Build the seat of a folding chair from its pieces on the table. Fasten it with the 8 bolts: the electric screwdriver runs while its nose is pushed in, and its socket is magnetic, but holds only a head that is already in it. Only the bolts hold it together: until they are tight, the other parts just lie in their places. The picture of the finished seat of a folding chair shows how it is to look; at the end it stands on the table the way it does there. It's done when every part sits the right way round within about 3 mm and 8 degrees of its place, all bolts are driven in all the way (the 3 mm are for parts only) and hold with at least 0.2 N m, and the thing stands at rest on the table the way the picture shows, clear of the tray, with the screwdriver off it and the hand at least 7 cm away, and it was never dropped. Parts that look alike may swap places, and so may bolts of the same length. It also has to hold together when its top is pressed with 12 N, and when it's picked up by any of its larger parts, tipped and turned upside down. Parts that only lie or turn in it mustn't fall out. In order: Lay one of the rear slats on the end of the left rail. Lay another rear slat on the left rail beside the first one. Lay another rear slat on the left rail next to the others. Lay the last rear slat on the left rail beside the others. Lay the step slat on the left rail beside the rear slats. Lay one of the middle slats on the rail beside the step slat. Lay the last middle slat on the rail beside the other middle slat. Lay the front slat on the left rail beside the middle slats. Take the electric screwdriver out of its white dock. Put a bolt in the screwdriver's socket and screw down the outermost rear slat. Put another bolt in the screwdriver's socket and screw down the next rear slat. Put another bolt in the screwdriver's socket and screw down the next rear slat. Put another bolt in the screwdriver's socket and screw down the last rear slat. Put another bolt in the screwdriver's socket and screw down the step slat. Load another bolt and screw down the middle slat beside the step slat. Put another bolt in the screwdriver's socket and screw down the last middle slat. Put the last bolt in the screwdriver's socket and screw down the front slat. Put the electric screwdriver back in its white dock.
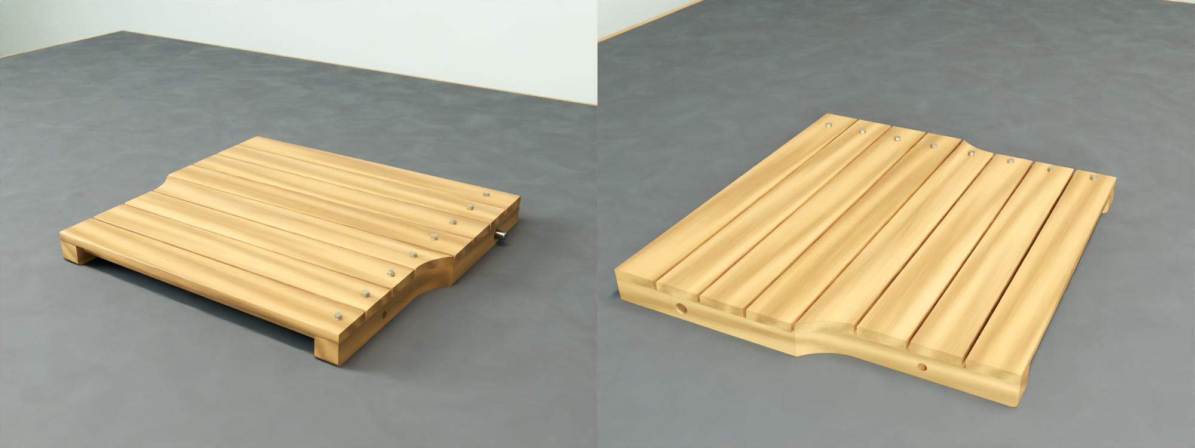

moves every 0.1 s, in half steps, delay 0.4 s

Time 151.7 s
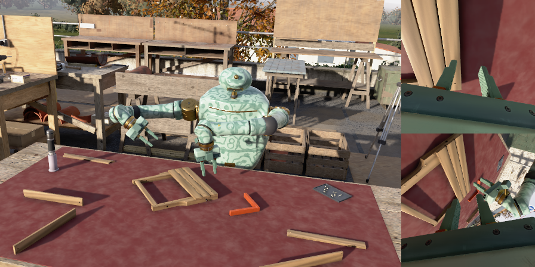C520 R458664673580554474560427532032e420654754 L517695648518598501596482522043e585637656

B502563466
B502559468
B502554471
B501549474
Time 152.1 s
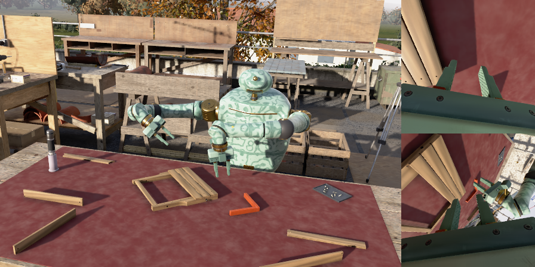C520 R478664677576554464564427524032e448654762 L534695645518598498598482510043e600637645

B501543476
B501537480
B500530484
B500522488
